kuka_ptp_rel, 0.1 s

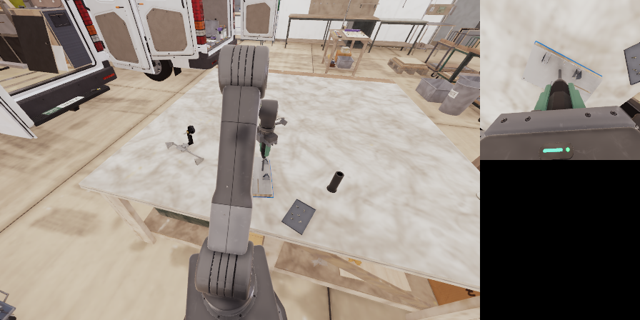R joints 16 45 76 0 60 -128, 573 -219 158, 0 0 -100, -93 -37 1, 32. Torso joints 449. Base. Camera -86 -12 736, 73 -10 -68, -13 -99 0

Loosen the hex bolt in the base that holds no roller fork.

PTP_REL {A1 -0.02, A2 -0.09, A3 -0.08, A4 0.00, A5 0.16, A6 0.02}
GRIP(0.0)
